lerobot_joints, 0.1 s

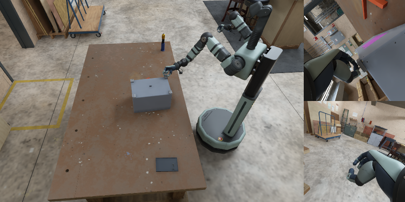R joints 120 6 -67 106 -65 36 32, 523 -480 225, 52 27 -81, 68 -71 20, 5, tips 14 26 91, 15 52 92, 5 36 62, -8 34 55. L joints 119 -9 -8 103 61 12 -7, 502 455 206, -24 92 -30, -96 -26 -3, 0, tips 14 -34 90, 16 -43 91, 6 -36 58, -9 -34 52. Torso joints 703. Base. Camera -206 1443 1251, 44 -50 -75, -76 -66 0
{"right_j1.pos": 120.2, "right_j2.pos": 5.6, "right_j3.pos": -66.6, "right_j4.pos": 105.5, "right_j5.pos": -64.9, "right_j6.pos": 35.9, "right_j7.pos": 31.9, "right_grip.pos": 7, "right_thumb_x.pos": 14.5, "right_thumb_y.pos": 26.3, "right_thumb_z.pos": 90.6, "right_index_x.pos": 15.1, "right_index_y.pos": 52.3, "right_index_z.pos": 91.7, "right_middle_x.pos": 5.4, "right_middle_y.pos": 36.2, "right_middle_z.pos": 62.4, "right_ring_x.pos": -8.2, "right_ring_y.pos": 33.7, "right_ring_z.pos": 55.3, "left_j1.pos": 118.7, "left_j2.pos": -8.9, "left_j3.pos": -7.8, "left_j4.pos": 102.8, "left_j5.pos": 61.5, "left_j6.pos": 11.8, "left_j7.pos": -6.9, "left_grip.pos": 0, "left_thumb_x.pos": 14.3, "left_thumb_y.pos": -33.7, "left_thumb_z.pos": 90.5, "left_index_x.pos": 16.0, "left_index_y.pos": -43.3, "left_index_z.pos": 91.0, "left_middle_x.pos": 5.6, "left_middle_y.pos": -36.2, "left_middle_z.pos": 58.4, "left_ring_x.pos": -8.7, "left_ring_y.pos": -34.1, "left_ring_z.pos": 52.2, "t1.pos": 703.4, "forward.pos": 0.0, "left.pos": 0.0, "turn_left.pos": 0.0}

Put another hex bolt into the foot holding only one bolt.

{"right_j1.pos": 120.1, "right_j2.pos": 5.6, "right_j3.pos": -66.6, "right_j4.pos": 105.5, "right_j5.pos": -64.9, "right_j6.pos": 35.9, "right_j7.pos": 31.9, "right_grip.pos": 6, "right_thumb_x.pos": 14.6, "right_thumb_y.pos": 26.8, "right_thumb_z.pos": 90.6, "right_index_x.pos": 15.1, "right_index_y.pos": 52.4, "right_index_z.pos": 91.6, "right_middle_x.pos": 5.4, "right_middle_y.pos": 36.2, "right_middle_z.pos": 62.5, "right_ring_x.pos": -8.2, "right_ring_y.pos": 33.6, "right_ring_z.pos": 54.6, "left_j1.pos": 118.7, "left_j2.pos": -8.9, "left_j3.pos": -7.8, "left_j4.pos": 102.8, "left_j5.pos": 61.5, "left_j6.pos": 11.8, "left_j7.pos": -6.9, "left_grip.pos": 0, "left_thumb_x.pos": 14.3, "left_thumb_y.pos": -32.7, "left_thumb_z.pos": 90.5, "left_index_x.pos": 16.0, "left_index_y.pos": -44.3, "left_index_z.pos": 91.0, "left_middle_x.pos": 5.6, "left_middle_y.pos": -36.2, "left_middle_z.pos": 58.5, "left_ring_x.pos": -8.7, "left_ring_y.pos": -34.1, "left_ring_z.pos": 51.8, "t1.pos": 703.5, "forward.pos": 0.0, "left.pos": -0.1, "turn_left.pos": 0.0}
